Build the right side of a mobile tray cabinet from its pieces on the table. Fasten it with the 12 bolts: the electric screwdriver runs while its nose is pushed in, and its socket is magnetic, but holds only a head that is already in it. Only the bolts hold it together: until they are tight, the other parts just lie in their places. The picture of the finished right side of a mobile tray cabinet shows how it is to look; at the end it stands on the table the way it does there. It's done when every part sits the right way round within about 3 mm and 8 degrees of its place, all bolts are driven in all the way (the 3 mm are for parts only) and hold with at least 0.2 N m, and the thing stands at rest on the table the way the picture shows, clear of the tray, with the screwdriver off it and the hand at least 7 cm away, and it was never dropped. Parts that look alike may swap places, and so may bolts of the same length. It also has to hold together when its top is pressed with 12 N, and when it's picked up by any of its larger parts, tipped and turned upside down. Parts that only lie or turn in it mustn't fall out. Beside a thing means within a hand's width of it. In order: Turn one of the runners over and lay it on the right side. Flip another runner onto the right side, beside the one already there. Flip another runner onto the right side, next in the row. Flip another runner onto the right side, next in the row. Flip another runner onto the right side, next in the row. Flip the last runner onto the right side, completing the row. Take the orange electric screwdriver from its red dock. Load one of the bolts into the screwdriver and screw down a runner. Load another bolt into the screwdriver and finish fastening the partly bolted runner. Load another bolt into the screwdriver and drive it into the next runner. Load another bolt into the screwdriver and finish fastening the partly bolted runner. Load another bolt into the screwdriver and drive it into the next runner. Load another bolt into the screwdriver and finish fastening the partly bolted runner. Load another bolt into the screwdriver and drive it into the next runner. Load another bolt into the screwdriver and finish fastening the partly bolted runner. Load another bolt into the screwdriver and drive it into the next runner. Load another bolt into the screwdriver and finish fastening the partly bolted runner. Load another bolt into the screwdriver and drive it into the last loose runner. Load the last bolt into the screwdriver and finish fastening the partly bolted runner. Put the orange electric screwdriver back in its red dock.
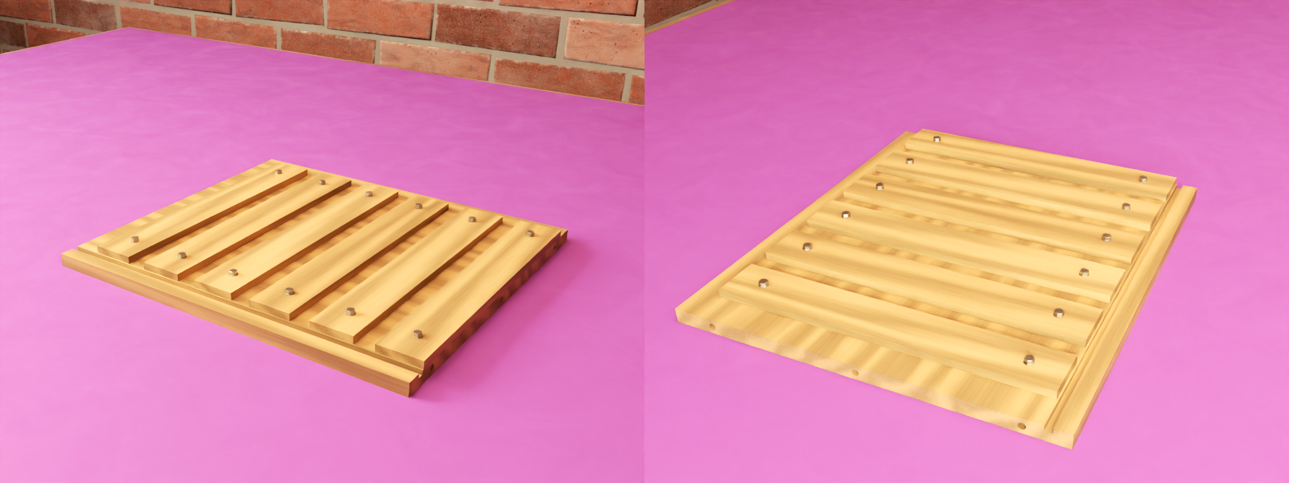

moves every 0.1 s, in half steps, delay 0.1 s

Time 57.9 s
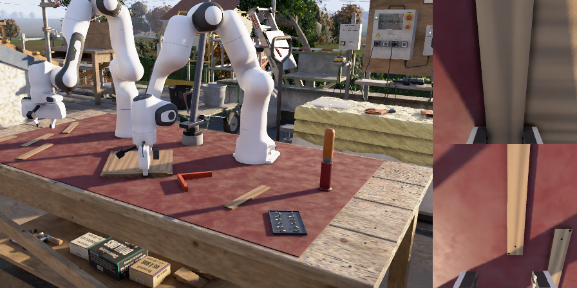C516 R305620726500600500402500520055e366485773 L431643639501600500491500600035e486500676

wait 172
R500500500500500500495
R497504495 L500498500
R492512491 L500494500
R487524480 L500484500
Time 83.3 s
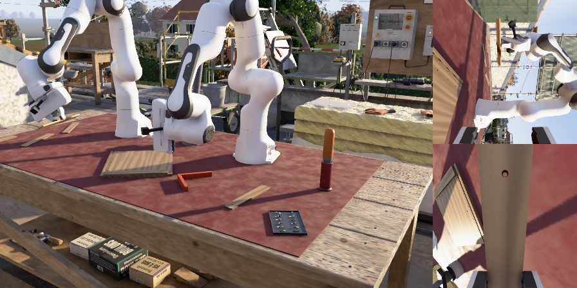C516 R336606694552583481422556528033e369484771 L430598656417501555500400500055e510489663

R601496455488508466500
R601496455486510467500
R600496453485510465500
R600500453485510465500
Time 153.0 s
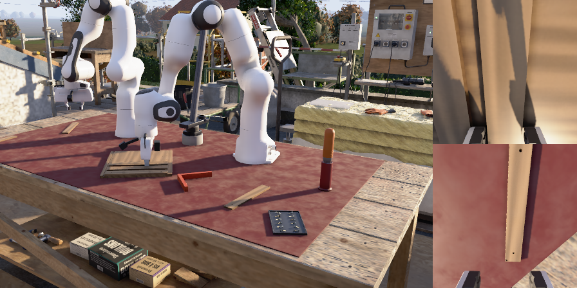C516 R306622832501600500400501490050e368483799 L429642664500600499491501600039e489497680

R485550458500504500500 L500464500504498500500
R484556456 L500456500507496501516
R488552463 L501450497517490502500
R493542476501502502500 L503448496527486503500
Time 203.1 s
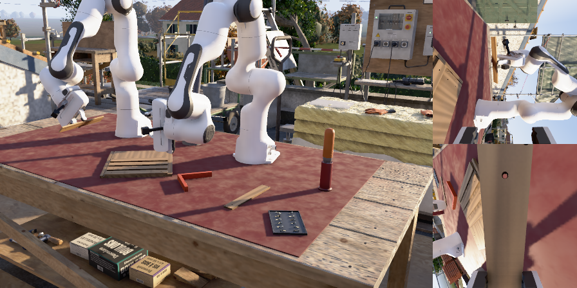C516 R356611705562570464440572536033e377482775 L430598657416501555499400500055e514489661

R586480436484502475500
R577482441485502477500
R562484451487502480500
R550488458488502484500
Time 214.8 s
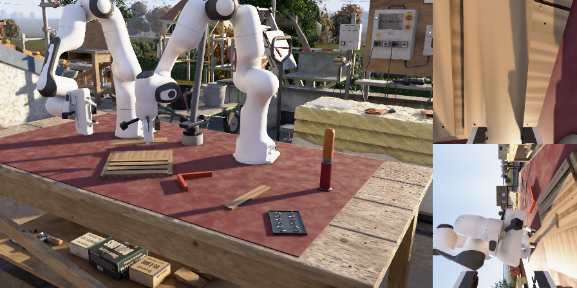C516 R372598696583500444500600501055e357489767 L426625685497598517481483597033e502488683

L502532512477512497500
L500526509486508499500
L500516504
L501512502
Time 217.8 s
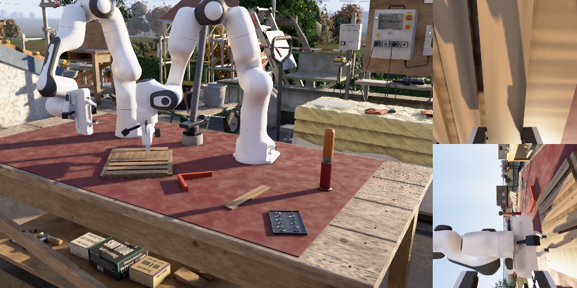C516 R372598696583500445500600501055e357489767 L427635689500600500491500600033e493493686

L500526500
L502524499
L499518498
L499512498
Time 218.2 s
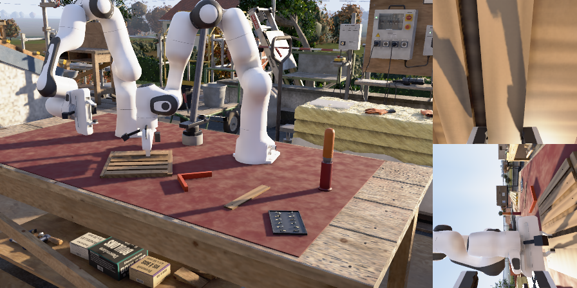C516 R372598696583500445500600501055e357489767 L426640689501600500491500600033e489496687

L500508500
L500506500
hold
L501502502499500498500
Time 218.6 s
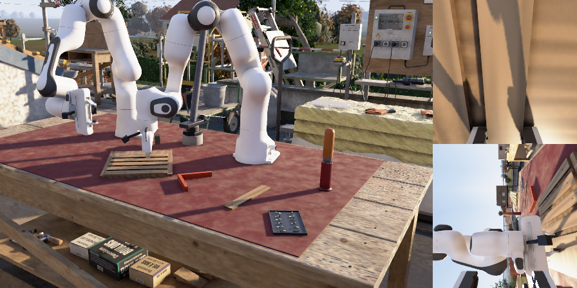C516 R372598696583500445500600501055e357489767 L426642689500600500491500600033e487497687

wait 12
L500502500
hold
hold
hold
L500502500500500500514
L500502500500500500506
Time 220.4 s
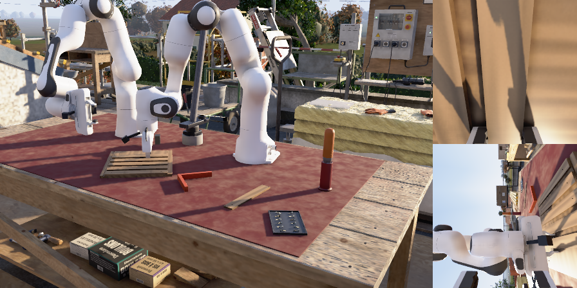C516 R372598696583500445500600501055e357489767 L426642689500600499491501600033e487497687

hold
hold
hold
hold
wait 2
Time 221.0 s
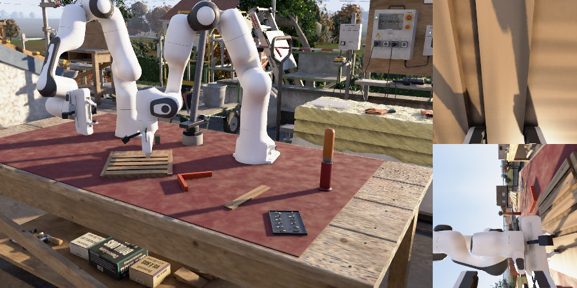C516 R372598696583500445500600501055e357489767 L426643689501600499491501600039e487497687

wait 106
L500496500
L500492500
L500484500
L502478499
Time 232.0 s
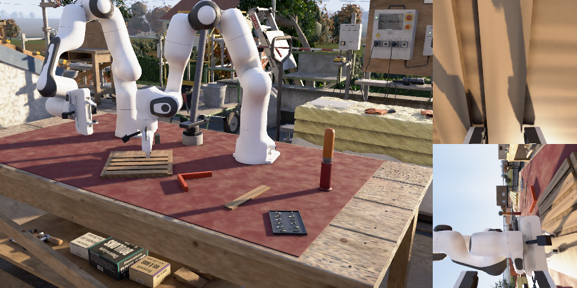C516 R372598696583500445500600501055e357489767 L426641689500600499491501600039e488497687

L503468496
L505462493499498498516
L511460482499496498500
L517464470500494500500
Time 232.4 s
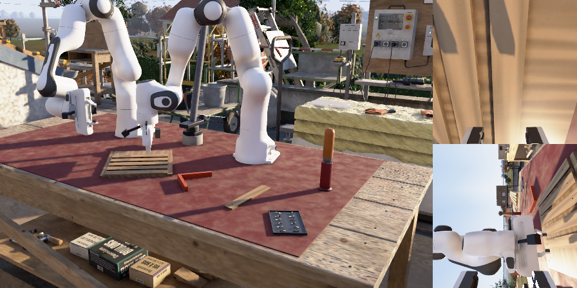C516 R372598696583500445500600500055e357489767 L427634688501600499490501600050e493493687

L526470456502492499500
L532478447502490499500
L541486434500488500500
L547490421500484500500
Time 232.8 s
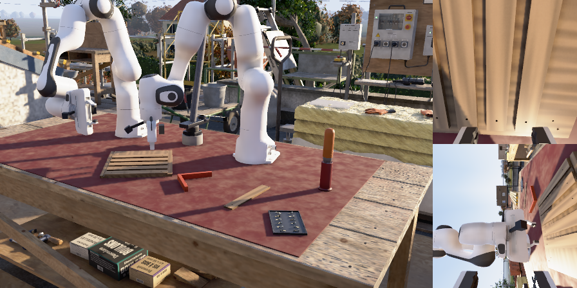C516 R372598696583500445500600500055e357489767 L433629678500600500484500599055e502488685

L554492412500482500500
L558492412500484500500
L559492417499484498500
L557492422499484498500
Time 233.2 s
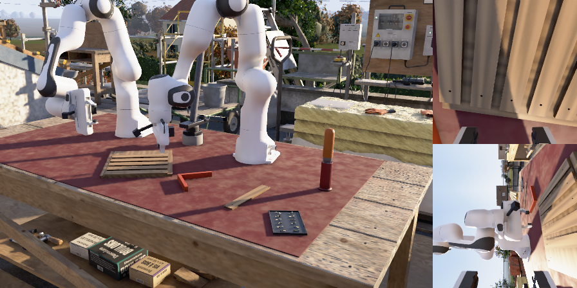C516 R372598696583500445500600500055e357489767 L445627659500600500472500596055e509486681

L560496423499484498500
L566496422500482500500
L569494422500482500500
L573494427499484498500
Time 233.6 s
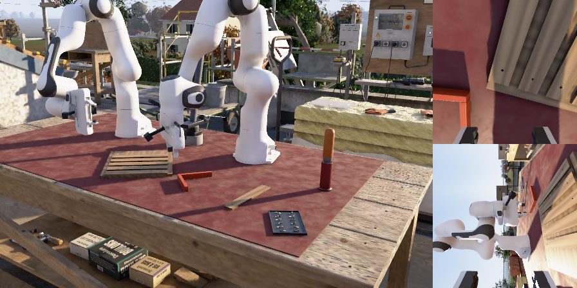C516 R372598696583500445500600500055e357489767 L458625643500600500460500592055e515484678

L575496430499484498500
L577496434500482500500
L578496438500482500500
L578496443499484498500
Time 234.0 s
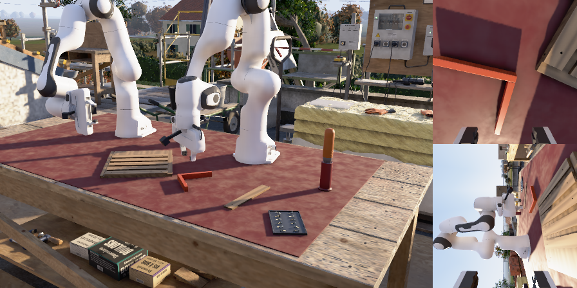C516 R372598696583500445500600500055e357489767 L474624628500600501450499586055e522483676

L582496445499484498500
L585496448497484499500
L589494450498484501500
L593494453500482500500
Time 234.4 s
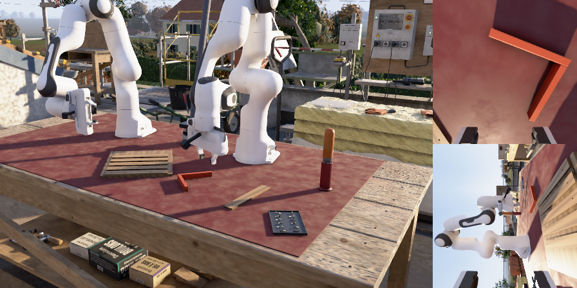C516 R372598696583500445500600500055e357489767 L492623616500600500440500580055e528482674

L591494458499482498500
L589494462499484498500
L591496462499484498500
L595496461500484500500
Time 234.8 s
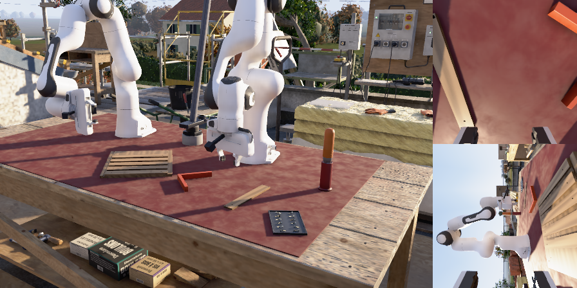C516 R372598696583500445500600500055e357489767 L512622608500600500431500572055e535482674

L591498465500484500500
L581496468499484498500
L564498475499488498500
L549498482499492498500
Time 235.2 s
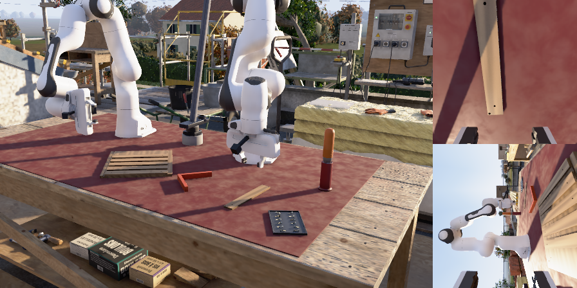C516 R372598696583500445500600501055e357489767 L530621600500600500423500564055e538482673

L534500488499494498500
L523498492
L511500496500498500500
hold
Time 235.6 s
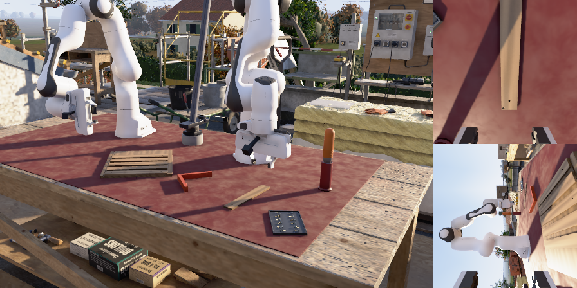C516 R372598696583500445500600501055e357489767 L537621598500600499421500561055e539482672

hold
hold
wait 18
L500500500500500500495
L495504496
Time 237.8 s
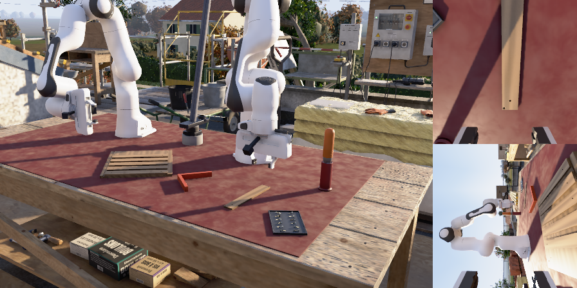C516 R372598696583500445500600501055e357489767 L537621598500600499421500561055e539482672

L491510491
L481524483
L471534473
L461546467
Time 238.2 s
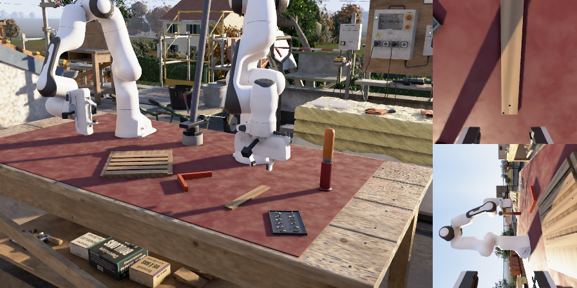C516 R372598696583500444500600501055e357489767 L535623596500600499421500561050e535483667

L458550462
L465552469
L474548478
L486542487
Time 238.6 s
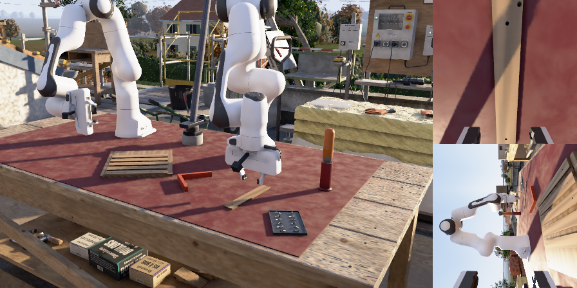C516 R372598695583500445500600501055e357489767 L527634589500600500421500561050e523490654

L494536494e479526466
L499530498
L498528501
L501520502
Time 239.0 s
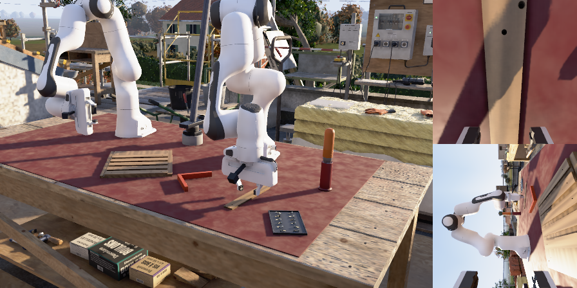C516 R372598696583500445500600501055e357489767 L525642587500600500421500561050e518496646

L500514500
hold
L500502500
L501500502500500500460
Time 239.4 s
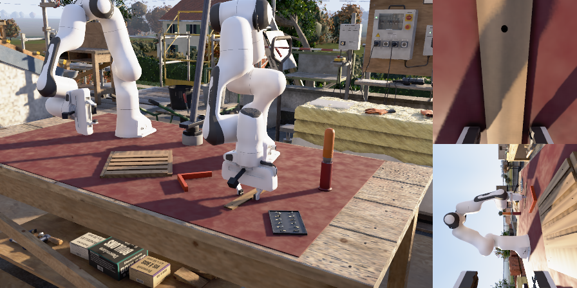C516 R372598696583500445500600501055e357489767 L525645587500600499421500561050e518498643

L501500502502500499460
L500500500500500500460
L499500498500500500460
L500500500500500500466
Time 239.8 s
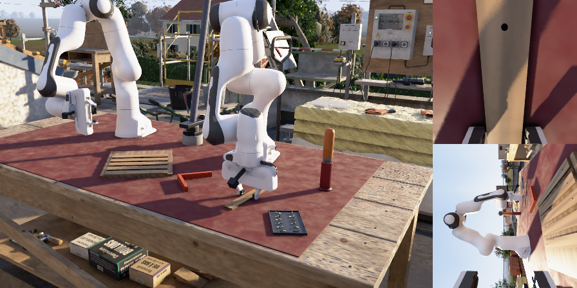C516 R372598696583500445500600501055e357489767 L525645587500600500421500561034e518498643

hold
hold
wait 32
R505500497 L500496500
R514500492 L500490500
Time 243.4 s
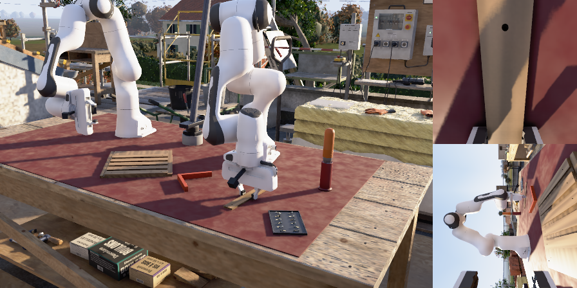C516 R372598695583500444500600501055e357489767 L525645587500600500421500561033e518498643

R527500483 L500482500
R537500477 L498474501
R553500468 L497466502
R563500460498500501500 L490460506504500503500
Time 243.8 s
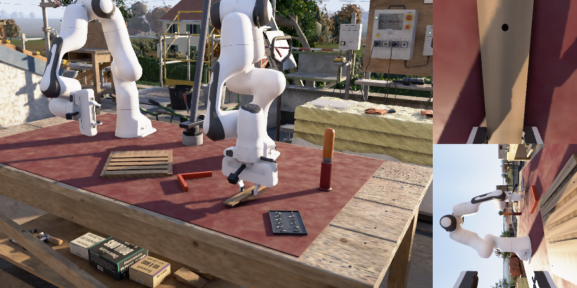C516 R378598691583500445500600500055e358489765 L525641588500600500421500561033e518496646

R568500457 L478456514506500506500
R565500457 L464454522509500511500
R559500462 L446458535513500515500
R547500469 L430462544516500521500
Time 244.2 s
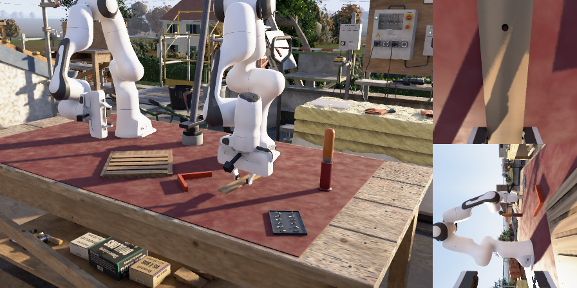C516 R392598682584500445500600500055e362490761 L519631591494600504421493561033e522489655

R531500478 L417468552521498525500
R520500487500502500500 L410474555523498528500
R509500495 L406476557523500528500
L405474560521500529500
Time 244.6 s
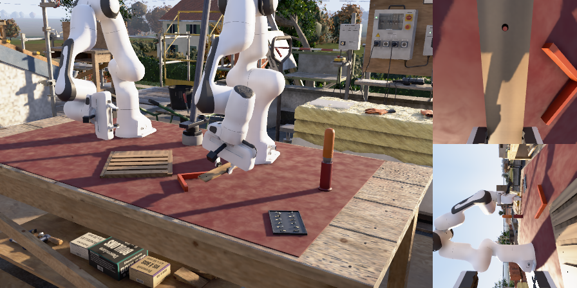C516 R398598678583500445500600500055e363490758 L501625602476596518423470557033e526485664

R500500500 L405472560522498531500
L407472559522498531500
L407474559522498531500
L409474558521498529500
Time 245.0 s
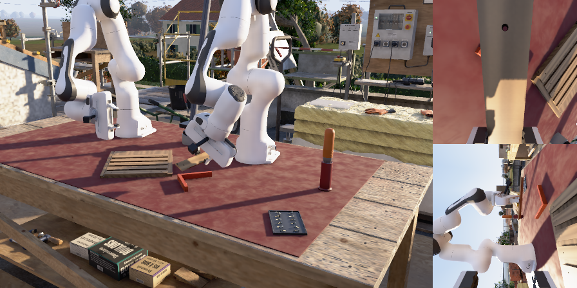C516 R399598678583500444500600500055e364490758 L482619615457585531432447550033e526484669

L409474558521500529500
L408474556522498531500
L406476557522498531500
L405474556521498529500
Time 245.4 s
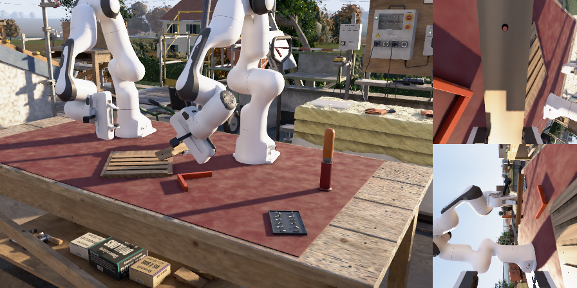C516 R399598678583500444500600500055e364490758 L462614627440568543445426539033e524484670

L406472557521498529500
L409472558519498530500
L423478548517498527500
L438484537514498522500
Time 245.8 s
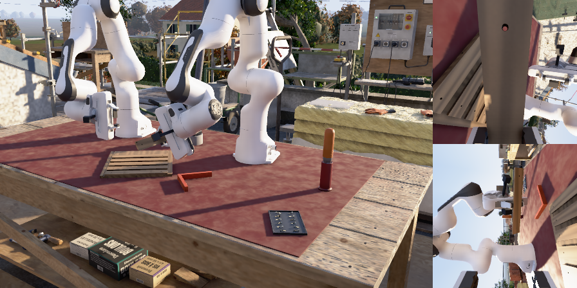C516 R399598678583500444500600500055e364490758 L443608640428547551461412527033e519485669

L447486532513498518500
L447486532512498516500
L433482540514498522500
L418478550517498527500
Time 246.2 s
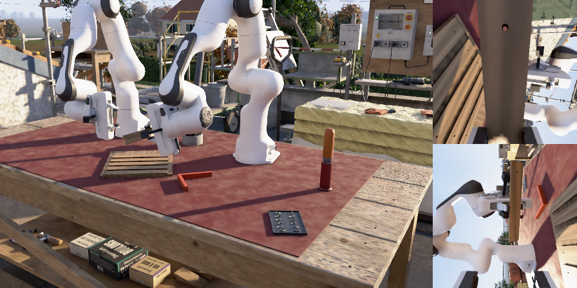C516 R398598678583500444500600500055e364490758 L431605647422533554473405518033e514487667

L416476554518498529500
L424476549516496525500
L438480541514496522500
L450486533512498516500
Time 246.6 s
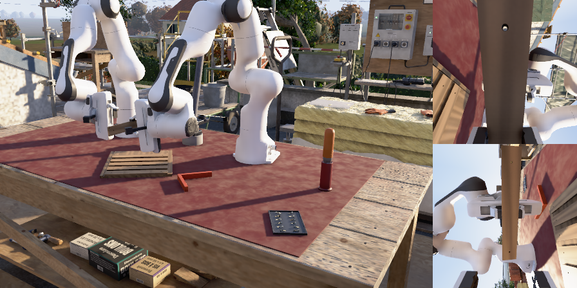C516 R399598678583500445500600500055e364490758 L414600658417510556491401506033e506490665

L463492521509498511500
L476494514507498508500
L490498506
L497500502501500502500
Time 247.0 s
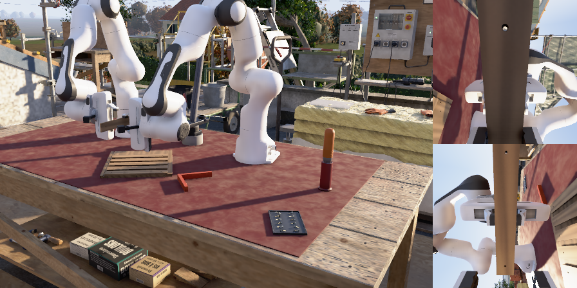C516 R399598678583500444500600500055e364490758 L407598662416501555499400500033e502493663

hold
hold
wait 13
R500500500500500500495
R503500498
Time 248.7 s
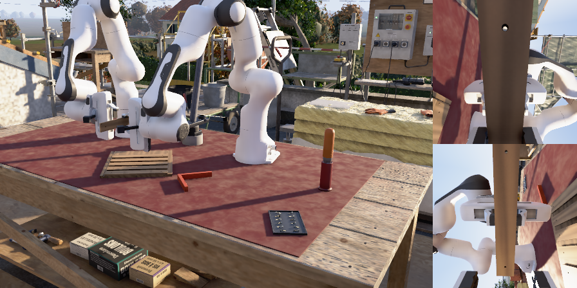C516 R399598678583500444500600500055e364490758 L407598662417500555500400500033e502493663

R506500494
R515500489
R524502482
R533502477
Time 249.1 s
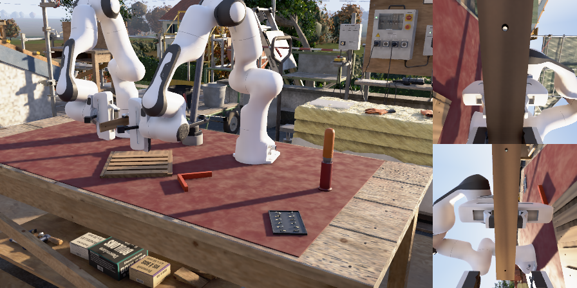C516 R401598677583500445500600500050e364490758 L407598662417500555500400500033e502493663

R535502473503500501500
R534500474
R529500479500500500500
R523500485e495506491
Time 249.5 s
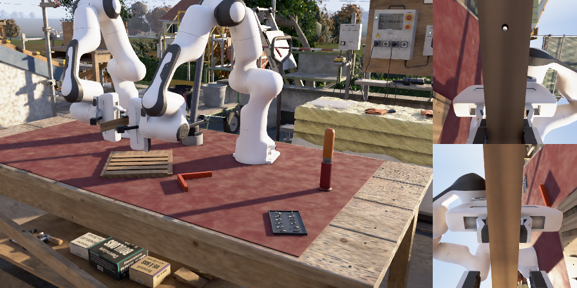C516 R408598671584500445500600501050e365491755 L407598662417500555500400500033e502493663

R518500487
R511500491
R509500495
R503500498
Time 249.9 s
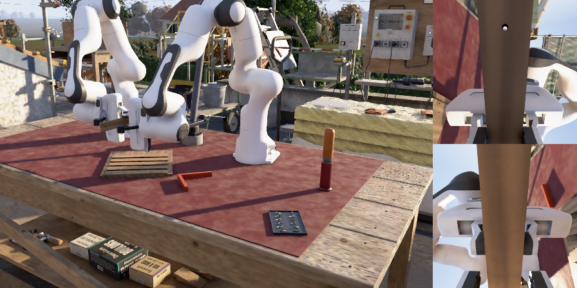C516 R412598669584500445500600500050e364492753 L407598662417500555500400500033e502493663

hold
R500500500
R500500500500500500460
R500500500500500500460
R500500500500500500460
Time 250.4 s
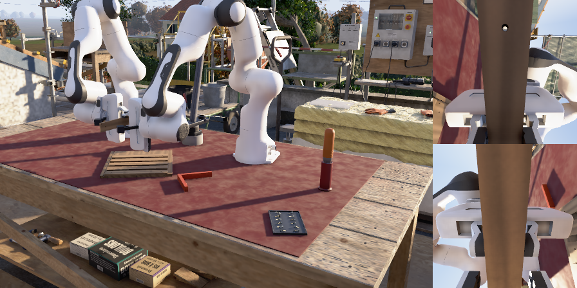C516 R412598669583500445500600500050e364492753 L407598662417500555500400500033e502493663

R500500500500500500460
R500500500500500500466
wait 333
L500500500500500500517
hold
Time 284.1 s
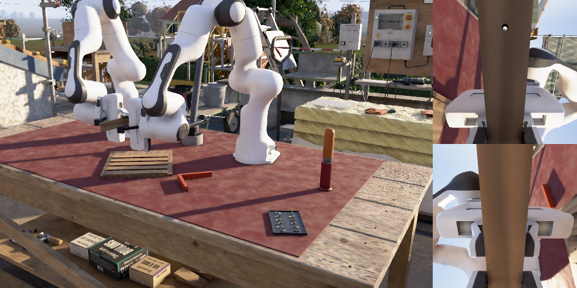C516 R412598669584500445500600500033e364492753 L407598662417500555500400500033e502493663

hold
hold
R498500501 L502500499
R495500503 L505500497
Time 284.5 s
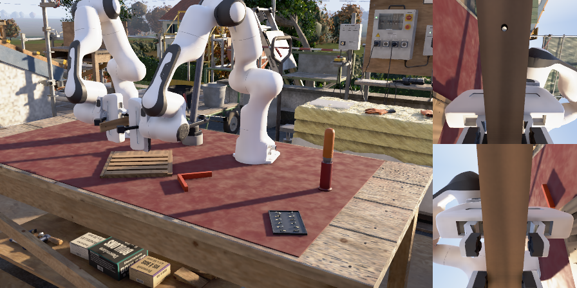C516 R412598669584500445500600500033e364492753 L407598662417500555500400500050e502493663

R490500506501500502500 L511500491
R484500509 L518500487
R482502513506502503500 L526500481
R483506514512504509500 L536500475
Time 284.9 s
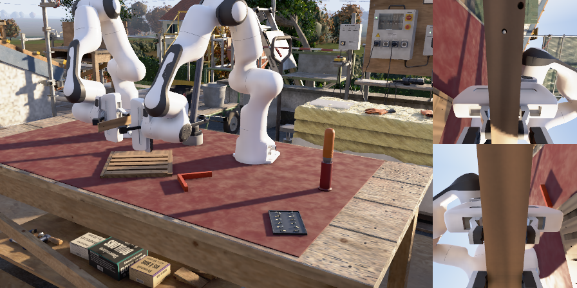C516 R409599670583501445499600501033e365492754 L410598660416500555500400500050e503493662

R487510514519508514500 L548500466498500501520
R493512516527510519500 L557500459
R500516512535512526500 L567500451497500502500
R509522509542514534500 L575500446496500500500
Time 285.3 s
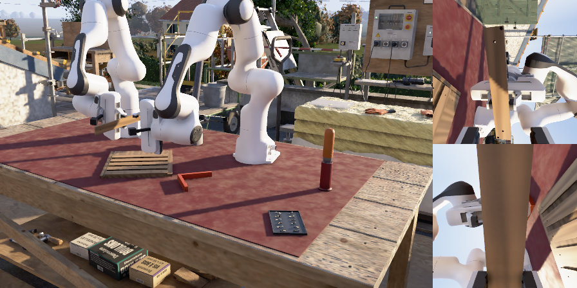C516 R407601673579520442489598518033e372487759 L421598652416501555500400501060e507492661

R516526507549518539500 L582498442496500500500
R520528507551518542500 L586496440494498501500
R523528508549518542500 L587496442492498502500
R525528507546518541500 L583496447493500504500
